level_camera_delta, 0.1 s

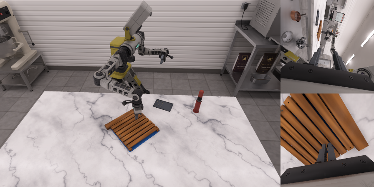R -40 927 814, -5 100 -3, -22 2 98, 6. L 200 847 1478, -32 -1 -95, 0 -100 1, 40. Base. Camera 987, -1 65 76, 100 1 0

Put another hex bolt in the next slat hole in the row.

R461499469502517482494 B500500500
